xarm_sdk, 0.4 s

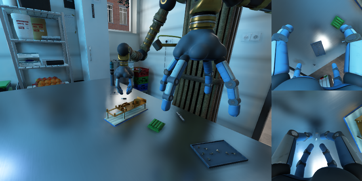R 508 -199 59, 0 1 -100, 96 27 0, 43, tips 0 -34 178, 29 0 178, 0 28 178, -29 0 178. L 601 335 213, 0 0 -100, 0 -100 0, 195, tips 0 110 179, 110 0 179, 0 -110 179, -110 0 179. Base. Camera 945 519 345, -57 -76 -32, -80 60 1
right.set_servo_cartesian([507.5, -198.8, 59.3, 179.9, -0.4, 105.6])
right.set_gripper_position(186)
right.move_thumb(0.0, -34.2, 178.1)
right.move_index(29.4, -0.1, 177.8)
right.move_middle(0.0, 28.2, 177.9)
right.move_ring(-29.4, -0.1, 177.8)
left.set_servo_cartesian([600.9, 335.2, 213.0, -180.0, -0.1, -0.2])
left.set_gripper_position(850)
left.move_thumb(0.0, 109.8, 178.8)
left.move_index(109.8, 0.0, 178.8)
left.move_middle(0.0, -109.8, 178.8)
left.move_ring(-109.8, 0.0, 178.8)
base.move(0.0, 0.0, 0.0)

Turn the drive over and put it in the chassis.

right.set_servo_cartesian([507.4, -199.4, 47.0, 179.8, 0.0, 102.0])
right.set_gripper_position(0)
right.move_thumb(0.0, -12.0, 167.1)
right.move_index(-2.9, -0.3, 160.5)
right.move_middle(0.0, -3.0, 160.4)
right.move_ring(2.9, -0.3, 160.5)
left.set_servo_cartesian([601.0, 334.9, 213.0, -179.9, -0.1, -0.2])
base.move(0.0, -0.1, 0.0)
